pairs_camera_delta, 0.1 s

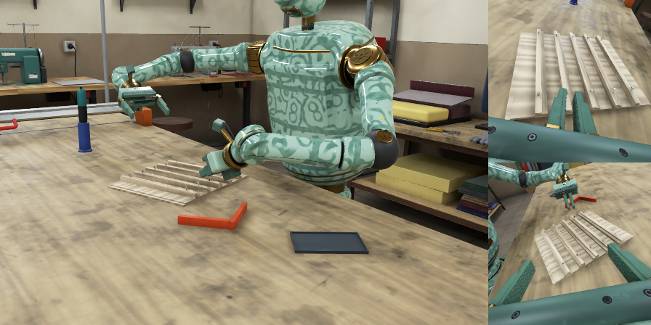R -299 -158 1587, 53 59 -61, -81 14 -57, 110. L -96 25 1306, -57 31 76, 75 -16 64, 11. Base. Camera 439, 2 -96 -26

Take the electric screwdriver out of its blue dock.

R: position x=+0 y=+0 z=+0 | L: position x=+1 y=-27 z=-10 rotation rx=+0.0 ry=+0.1 rz=+0.1 | base forward=+0 left=+0 turn_left=+0.0
